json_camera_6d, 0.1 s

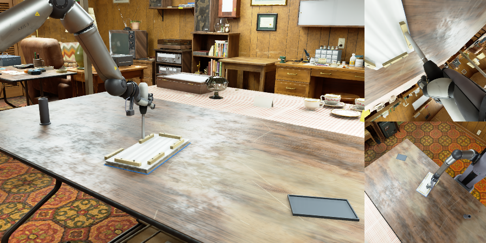R -89 -69 1256, 91 11 39, -40 15 90, 0, tips 31 55 86, 16 30 59, 4 28 61, -8 28 59. Base. Camera 438, 1 -96 -27
{"arm": {"position": [-0.089, -0.069, 1.256], "rotation": [-0.044, 0.983, -0.178, -0.404, 0.145, 0.903], "gripper": 0.000, "thumb": [0.031, 0.055, 0.086], "index": [0.016, 0.030, 0.059], "middle": [0.004, 0.028, 0.061], "ring": [-0.008, 0.028, 0.059]}, "base": [0.000, 0.000, 0.000]}

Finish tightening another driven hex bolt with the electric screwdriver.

{"arm": {"position": [-0.089, -0.066, 1.256], "rotation": [-0.041, 0.984, -0.174, -0.400, 0.143, 0.905], "gripper": 0.000, "thumb": [0.028, 0.062, 0.082], "index": [0.017, 0.038, 0.045], "middle": [0.006, 0.036, 0.043], "ring": [-0.007, 0.035, 0.037]}, "base": [0.000, 0.000, 0.000]}
